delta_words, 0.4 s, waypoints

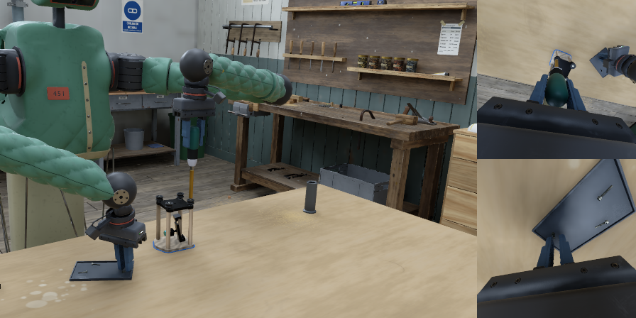R -258 564 1112, 5 99 13, -92 0 38, 12. L -111 275 1290, -1 100 0, -75 -1 -66, 34. Camera 1344, 1 24 97, 100 -5 0

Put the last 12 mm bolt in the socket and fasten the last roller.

R down 3 near 1 L up 1 close 10
